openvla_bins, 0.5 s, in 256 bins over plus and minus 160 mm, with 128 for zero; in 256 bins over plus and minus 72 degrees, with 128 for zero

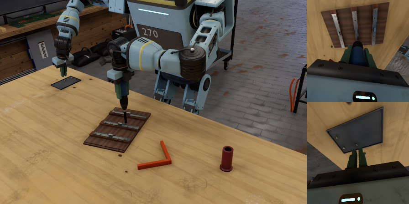R -523 -163 1898, -15 75 64, -70 38 -60, 7. L -130 -34 1382, 3 86 50, 64 -40 66, 35. Base. Camera 836, -3 -87 -50

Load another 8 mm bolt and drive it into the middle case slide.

126 134 138 129 127 129 19 128 128 128 128 128 128 1 128 128 128
